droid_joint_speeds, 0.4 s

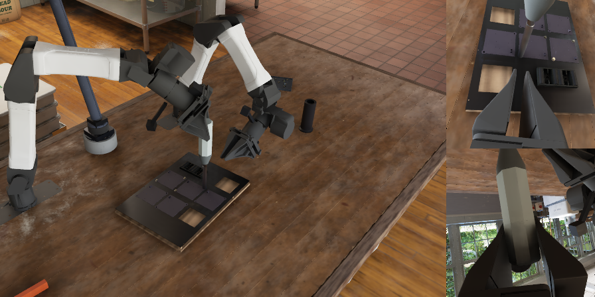R joints 51 12 86 31 100 8, 387 62 203, 62 48 -61, -62 79 -1, 34. L joints -2 23 115 45 30 87, 390 141 88, 1 -86 -50, -100 -1 0, 12. Camera 1034 -653 883, -51 62 -60, 75 66 4

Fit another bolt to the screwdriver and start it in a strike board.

[-0.18, 0.01, -0.05, 0.04, -0.28, 0.04, 0.68, 0.00, 0.00, 0.00, 0.00, 0.00, 0.00, 0.84]
